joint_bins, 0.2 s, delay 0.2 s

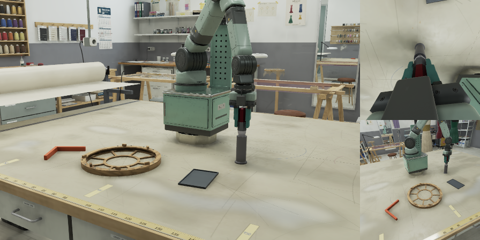R joints -65 34 -6 122 9 23 40, 203 316 155, 0 0 -100, 21 -98 0, 32. Camera 1460 827 465, -83 -52 -22, -53 85 0

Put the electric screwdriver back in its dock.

128 129 128 128 128 127 128 0
